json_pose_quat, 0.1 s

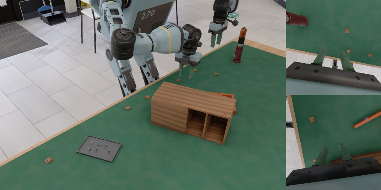R 438 -121 108, 0 0 -100, 95 32 0, 39. L 378 209 148, 0 0 -100, 0 -100 0, 46. Base. Camera 1074 -1009 752, -59 56 -58, 69 72 -1
{"right": {"position": [0.438, -0.121, 0.108], "rotation": [0.001, -0.583, -0.812, 0.002], "gripper": 0.039}, "left": {"position": [0.378, 0.209, 0.148], "rotation": [0.002, -1.000, 0.000, -0.002], "gripper": 0.046}, "base": [0.000, 0.000, 0.000]}

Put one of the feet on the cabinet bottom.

{"right": {"position": [0.401, -0.093, 0.088], "rotation": [0.002, -0.588, -0.809, 0.002], "gripper": 0.046}}
